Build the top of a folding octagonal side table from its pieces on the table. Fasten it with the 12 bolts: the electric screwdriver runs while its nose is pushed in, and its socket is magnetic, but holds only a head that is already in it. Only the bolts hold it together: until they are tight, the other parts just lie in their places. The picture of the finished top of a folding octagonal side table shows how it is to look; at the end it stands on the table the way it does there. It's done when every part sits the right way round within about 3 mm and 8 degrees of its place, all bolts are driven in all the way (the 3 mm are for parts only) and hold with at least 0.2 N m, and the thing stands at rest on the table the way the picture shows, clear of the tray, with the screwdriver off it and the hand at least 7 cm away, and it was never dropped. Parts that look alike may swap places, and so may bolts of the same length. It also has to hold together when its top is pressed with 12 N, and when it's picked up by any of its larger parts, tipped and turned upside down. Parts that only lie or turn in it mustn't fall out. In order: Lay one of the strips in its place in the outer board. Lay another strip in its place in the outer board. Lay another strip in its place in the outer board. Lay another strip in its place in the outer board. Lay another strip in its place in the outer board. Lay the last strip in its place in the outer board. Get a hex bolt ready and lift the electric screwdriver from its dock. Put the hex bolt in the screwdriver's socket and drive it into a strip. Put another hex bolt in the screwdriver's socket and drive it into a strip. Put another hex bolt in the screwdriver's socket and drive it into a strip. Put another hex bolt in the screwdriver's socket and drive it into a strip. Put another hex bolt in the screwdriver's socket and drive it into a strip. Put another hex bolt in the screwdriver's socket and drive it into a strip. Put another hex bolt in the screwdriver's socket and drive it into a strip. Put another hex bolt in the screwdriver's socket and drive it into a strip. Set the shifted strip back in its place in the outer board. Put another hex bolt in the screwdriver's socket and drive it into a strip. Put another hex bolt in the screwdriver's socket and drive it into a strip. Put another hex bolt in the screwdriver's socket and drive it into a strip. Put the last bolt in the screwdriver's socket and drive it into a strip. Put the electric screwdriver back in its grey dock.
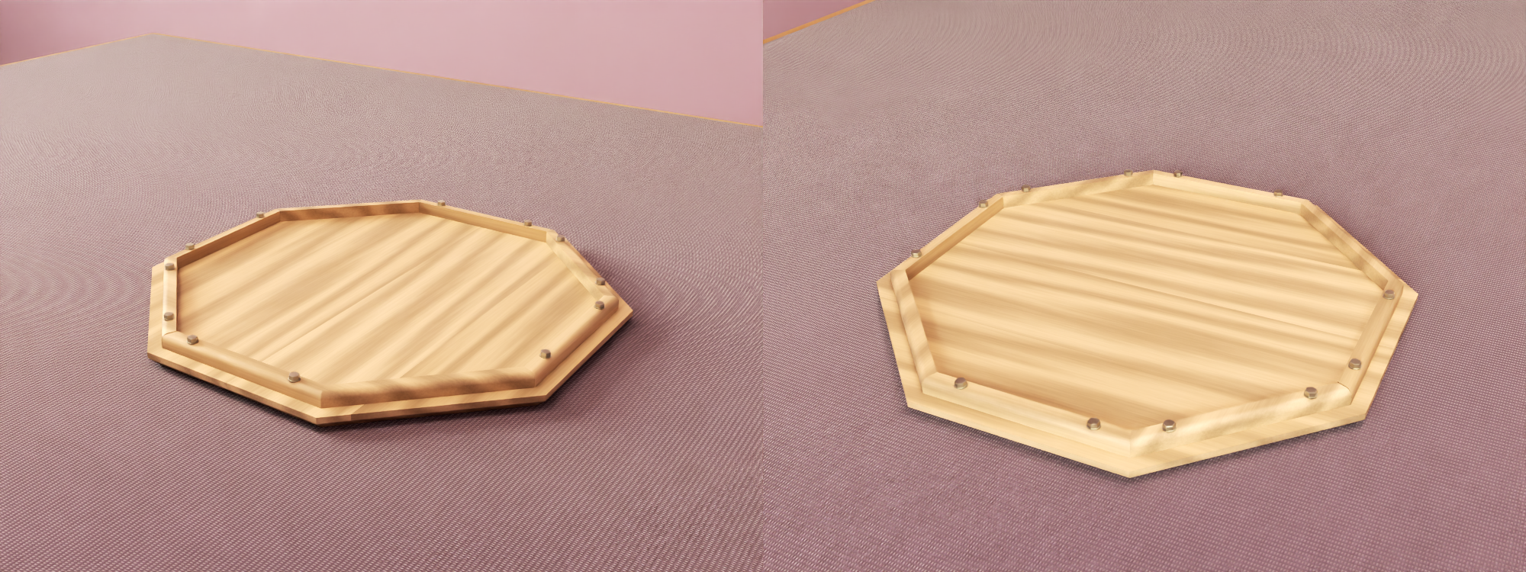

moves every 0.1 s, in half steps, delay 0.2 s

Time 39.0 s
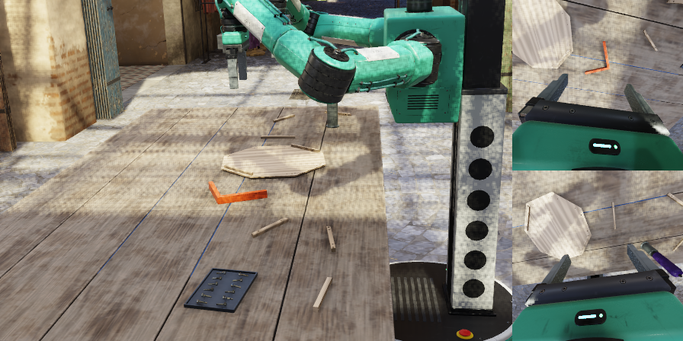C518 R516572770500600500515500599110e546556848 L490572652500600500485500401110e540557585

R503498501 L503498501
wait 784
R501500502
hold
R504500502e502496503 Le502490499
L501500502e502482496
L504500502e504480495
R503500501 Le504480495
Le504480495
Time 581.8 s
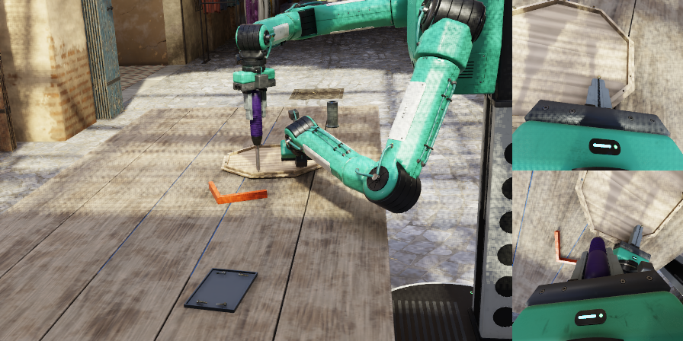C518 R499602685499600499580501559033e536547770 L528643704500564577600500501002e573619581

hold
hold
hold
hold
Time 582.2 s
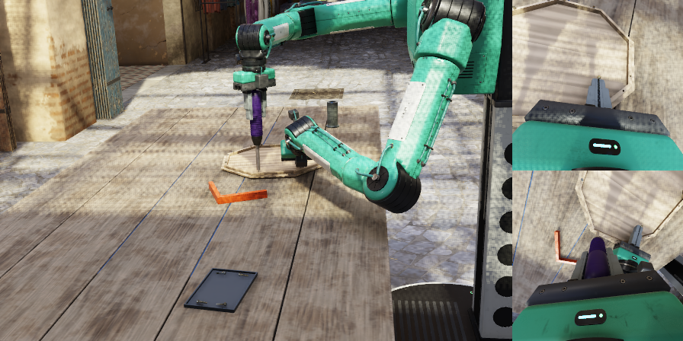C518 R498602685499600499580501559033e536547770 L528643704500564577600500500002e573619581

hold
hold
R504508502
R504504502
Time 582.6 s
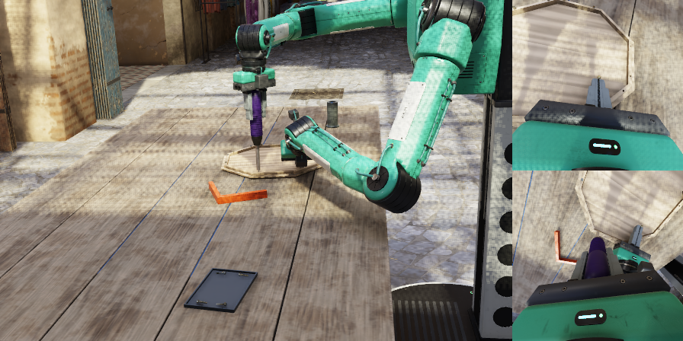C518 R498602685499600499580501559033e536547770 L528643704500564577600500501002e573619581

R502502503
R502498503
R502496503
R502496503
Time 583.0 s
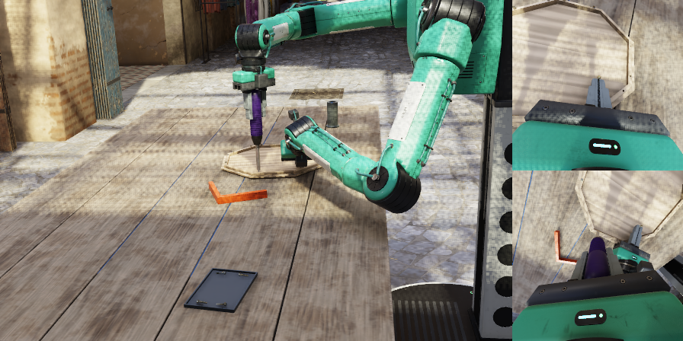C518 R498602685500600499580501559033e536546770 L528643704500564577600500500002e573619581

R501496502
hold
R504496502
R504496502
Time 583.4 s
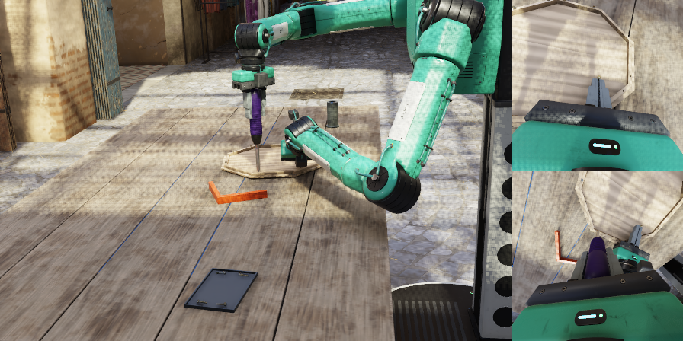C518 R498602685500600499581501559033e536546770 L528643704500564577600500500002e573619581

hold
hold
hold
hold
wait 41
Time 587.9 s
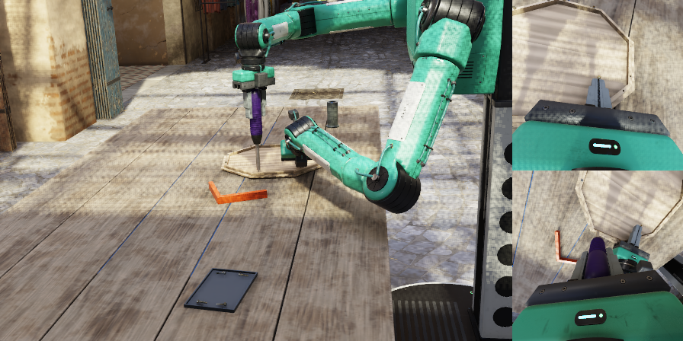C518 R498601685500600499581501559033e536546770 L528643704500564577600500500002e573619581

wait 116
R501494502
R500492500
R502492499
R503490501
R503488501
